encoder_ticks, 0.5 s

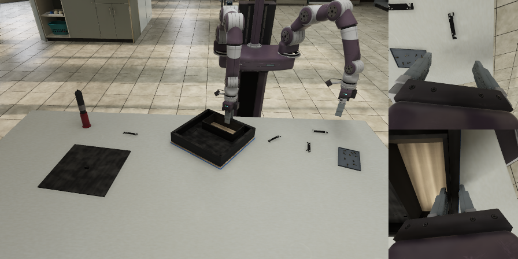R joints -5 40 38 95 -1 7 -57, 397 -160 59, 1 0 -100, -89 46 -1, 28. L joints 30 37 22 92 0 29 32, 421 397 157, 0 0 -100, -89 46 0, 94. Torso joints 762. Base. Camera 1697 -275 877, -82 -5 -56, -6 100 0
1990,2501,2476,3131,2041,2127,1401,28,2392,2474,2298,3091,2050,2375,2416,94,762,0,0,2048

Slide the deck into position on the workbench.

1997,2441,2532,3259,2047,2009,1258,0,2391,2473,2304,3083,2050,2378,2417,94,762,0,0,2048
